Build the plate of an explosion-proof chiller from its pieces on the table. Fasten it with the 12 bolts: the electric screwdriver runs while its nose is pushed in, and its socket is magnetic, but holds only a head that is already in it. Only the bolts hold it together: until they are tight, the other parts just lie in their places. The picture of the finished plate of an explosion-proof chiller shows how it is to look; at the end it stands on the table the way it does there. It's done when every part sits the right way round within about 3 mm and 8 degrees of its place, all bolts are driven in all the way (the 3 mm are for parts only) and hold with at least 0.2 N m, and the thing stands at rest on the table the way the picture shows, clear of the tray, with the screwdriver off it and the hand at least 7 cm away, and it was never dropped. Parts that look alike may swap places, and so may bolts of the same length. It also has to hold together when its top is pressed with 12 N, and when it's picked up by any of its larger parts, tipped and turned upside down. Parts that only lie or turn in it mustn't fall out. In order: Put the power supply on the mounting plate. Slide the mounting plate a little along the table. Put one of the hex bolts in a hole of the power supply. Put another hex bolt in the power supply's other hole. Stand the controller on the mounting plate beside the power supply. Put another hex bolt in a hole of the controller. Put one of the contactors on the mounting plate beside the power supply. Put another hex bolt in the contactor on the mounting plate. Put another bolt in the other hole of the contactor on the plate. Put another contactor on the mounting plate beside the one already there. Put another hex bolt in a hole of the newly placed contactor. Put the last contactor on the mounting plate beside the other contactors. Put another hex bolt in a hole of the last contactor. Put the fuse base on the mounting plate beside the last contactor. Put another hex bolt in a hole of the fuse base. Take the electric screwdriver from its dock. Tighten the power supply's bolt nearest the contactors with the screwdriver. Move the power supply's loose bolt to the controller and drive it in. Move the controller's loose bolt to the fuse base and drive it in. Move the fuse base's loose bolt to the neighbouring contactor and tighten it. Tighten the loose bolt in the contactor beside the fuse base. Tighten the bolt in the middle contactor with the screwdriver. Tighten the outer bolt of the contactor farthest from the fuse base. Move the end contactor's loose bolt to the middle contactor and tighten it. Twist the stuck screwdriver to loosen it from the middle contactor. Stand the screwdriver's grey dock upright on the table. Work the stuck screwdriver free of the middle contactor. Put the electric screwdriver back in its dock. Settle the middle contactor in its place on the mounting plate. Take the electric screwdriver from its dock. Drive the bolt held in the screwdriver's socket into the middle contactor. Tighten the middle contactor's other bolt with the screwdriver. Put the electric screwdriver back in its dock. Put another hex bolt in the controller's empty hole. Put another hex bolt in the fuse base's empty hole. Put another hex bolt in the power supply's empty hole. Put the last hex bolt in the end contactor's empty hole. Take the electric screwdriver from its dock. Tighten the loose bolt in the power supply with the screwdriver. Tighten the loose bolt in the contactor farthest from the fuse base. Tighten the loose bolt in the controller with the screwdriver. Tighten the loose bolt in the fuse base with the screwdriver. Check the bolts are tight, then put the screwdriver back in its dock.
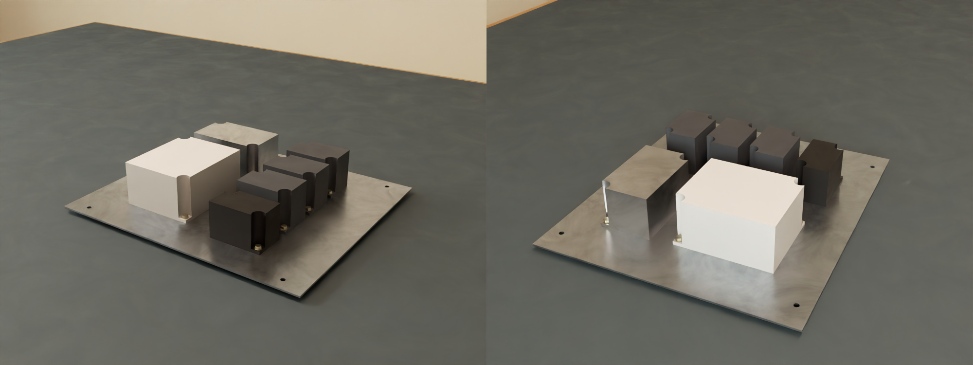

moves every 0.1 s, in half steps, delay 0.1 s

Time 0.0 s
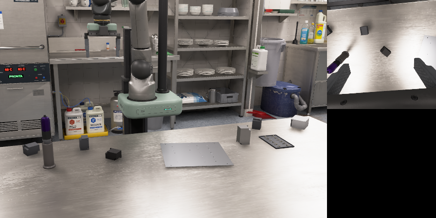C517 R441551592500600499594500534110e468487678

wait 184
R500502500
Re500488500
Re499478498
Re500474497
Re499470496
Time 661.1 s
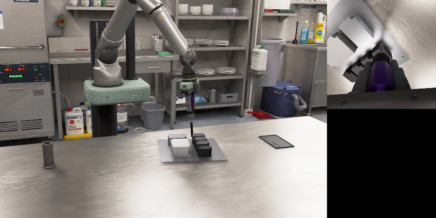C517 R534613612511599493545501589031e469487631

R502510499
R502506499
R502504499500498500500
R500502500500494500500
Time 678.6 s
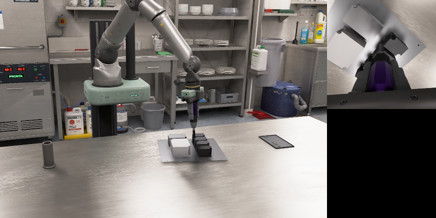C517 R537618599509599495561499580031e473494624

hold
R499508498499504498500
hold
hold
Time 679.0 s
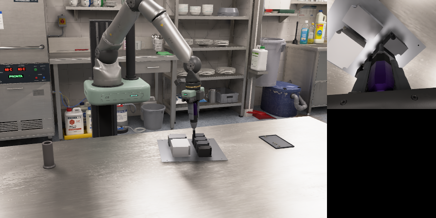C517 R537618599508600495561499579031e473495624

hold
hold
R498508501
hold
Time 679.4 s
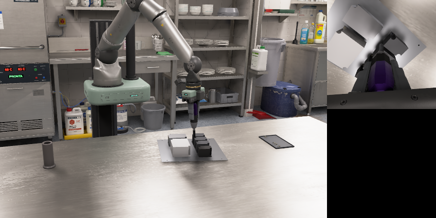C517 R537618599508600495561499579031e473495624

R497508503
R497510503
hold
hold
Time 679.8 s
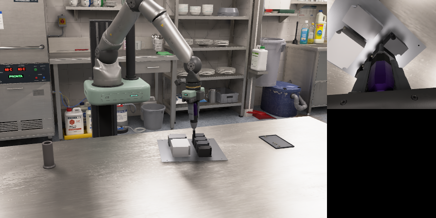C517 R537618599508600495561499579031e473495624

hold
hold
hold
hold
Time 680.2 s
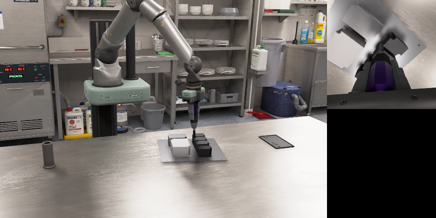C517 R537618599508600495561500579031e473495624

hold
hold
hold
hold
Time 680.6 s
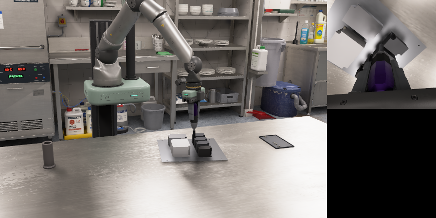C517 R537618599507600495561500579031e473495624

hold
hold
hold
hold
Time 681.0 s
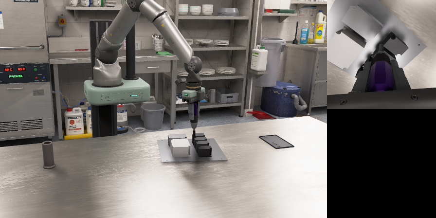C517 R537618599507600495562499578031e474495624

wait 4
R496506501
R496502501
R494492502
R494476505e482482507
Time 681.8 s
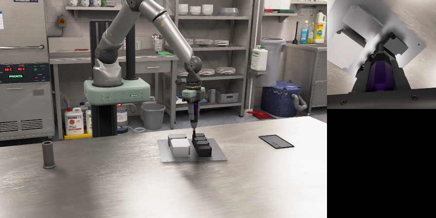C517 R537618599507600495562499578031e473495624

R492456506
R488434508
R480430501
R467436489
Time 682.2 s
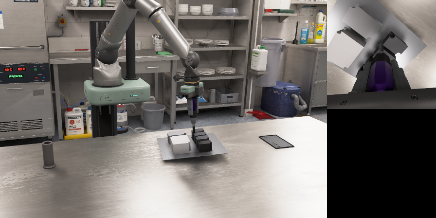C517 R536611601511599497562495579031e467491624

R449448483493500504500
R428462474
R412474464
R405476462495500507500
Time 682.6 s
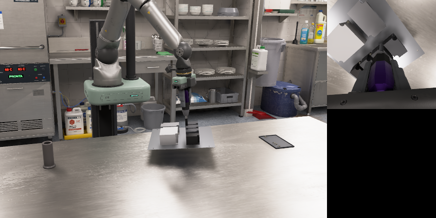C517 R525603597511599496562496579031e458484628

R404476463
R403480466
R403482466500502506500
R405482465
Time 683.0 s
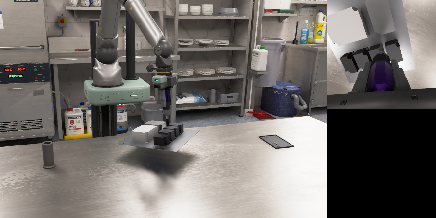C517 R504601589510599495562497579031e446479629

R405480462
R405478462
R405478465501500507500
R402480465e456496503
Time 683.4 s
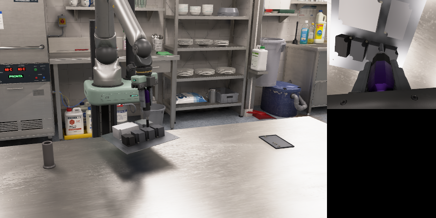C517 R483599581510599495562498578031e435477631

R402482465
R402482465
R403480466504500505500
R405480465
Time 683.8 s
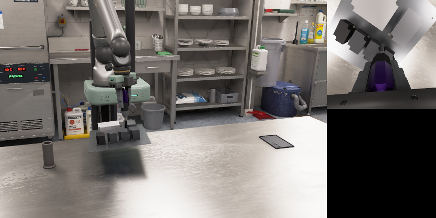C517 R462598573508600495562499578031e424476631

R408482465502500506500
R408480465
R406478467
R403478466503500503500
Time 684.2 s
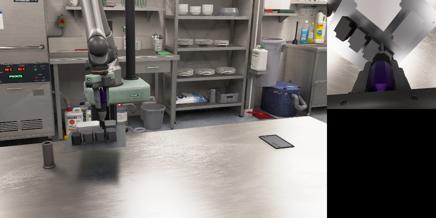C517 R441596564506600496562500578031e416478630

R402476468504500505500
R394480464
R384484462498502520490
R392484465498500520490e484514490
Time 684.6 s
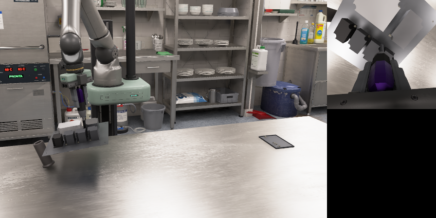C517 R421593557512599499561493579031e404481629

R413478466500498513490
R423478468501500507490
R434482475
R456484485501500504500
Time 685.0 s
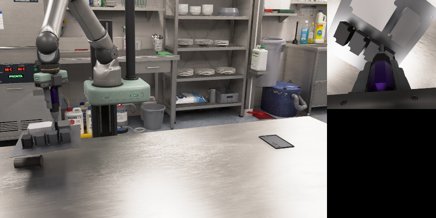C517 R399592549505600498562499579031e398486626

R476484494
hold
hold
R501486502
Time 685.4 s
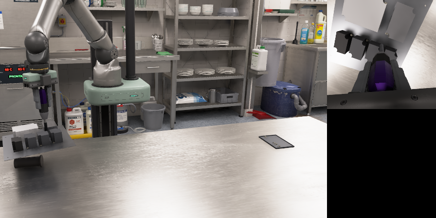C517 R393592547505600497562499579031e395488625

hold
hold
hold
hold
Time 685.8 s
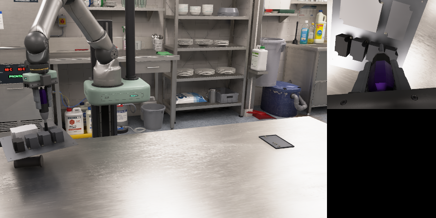C517 R393592547505600498562499578031e395488625

hold
hold
hold
hold
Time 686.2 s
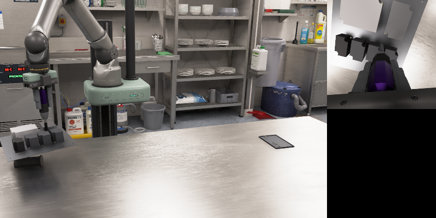C517 R393592547505600498562499578031e395488625

hold
hold
hold
hold
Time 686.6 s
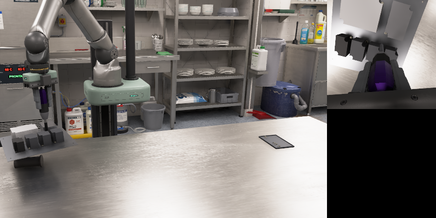C517 R393592547505600497562499579031e395488625

hold
hold
hold
hold
